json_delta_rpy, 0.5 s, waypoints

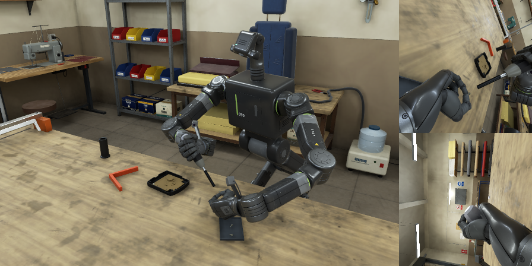R 557 131 270, 32 73 60, 94 -29 -16, 0, tips 35 65 102, 20 37 70, 6 35 70, -9 30 67, -21 29 65. L 506 216 69, -69 -70 -16, -65 52 55, 0, tips 18 -39 106, 20 -51 108, 6 -45 63, -10 -43 56, -22 -42 51. Base. Camera 1239 922 734, -62 -69 -39, -74 67 -2

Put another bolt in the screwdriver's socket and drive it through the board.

{"right": {"position": {"x": -0.7, "y": 0.8, "z": 0.3}, "rotation": {"roll": 0.3, "pitch": 0.2, "yaw": 0.3}, "thumb": {"thumb_x": -0.9, "thumb_y": 8.0, "thumb_z": -6.0}, "index": {"index_x": 1.1, "index_y": 7.9, "index_z": -15.1}, "middle": {"middle_x": 0.0, "middle_y": 7.0, "middle_z": -14.9}, "ring": {"ring_x": -1.2, "ring_y": 11.5, "ring_z": -17.5}, "little": {"little_x": -1.1, "little_y": 12.0, "little_z": -18.9}}, "left": {"position": {"x": -2.2, "y": -5.6, "z": -0.2}, "rotation": {"roll": -0.5, "pitch": 2.1, "yaw": -2.8}, "thumb": {"thumb_x": 0.5, "thumb_y": -6.9, "thumb_z": -4.0}, "index": {"index_x": 0.7, "index_y": 5.2, "index_z": -3.0}, "middle": {"middle_x": 0.0, "middle_y": 0.5, "middle_z": 0.4}, "ring": {"ring_x": -0.1, "ring_y": -0.2, "ring_z": -0.4}, "little": {"little_x": 0.4, "little_y": 0.2, "little_z": 0.4}}, "base": {"forward": 0.0, "left": -0.1, "turn_left": 0.0}}
